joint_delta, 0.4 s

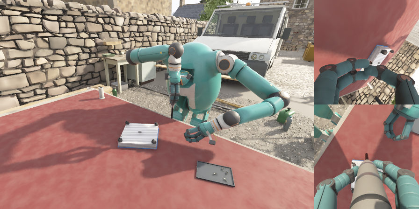R joints 108 21 -62 90 90 -101 49, 404 99 996, 1 1 -100, 73 68 2, 24, tips 0 -21 145, 12 21 147, -12 20 147. L joints 20 68 -20 114 -82 38 -16, 446 214 824, 39 -72 -58, 68 -21 71, 0, tips 0 4 129, 12 -4 130, -12 -3 130. Torso joints 447. Base. Camera 1048 486 1312, -72 -55 -43, -61 79 2

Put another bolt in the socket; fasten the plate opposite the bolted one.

R501500501500501499500485t500521490i500481493m500485495 L393355579520576479039500t500495496i500504498m500503498
